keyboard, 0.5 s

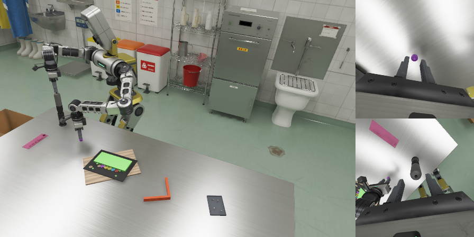R -699 713 1371, 0 100 0, -48 0 88, 56. L -525 945 1217, 0 100 0, -40 0 92, 29. Base. Camera 986, 5 53 84, 100 -9 0

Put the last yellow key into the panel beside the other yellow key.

L> a1 f11 s1
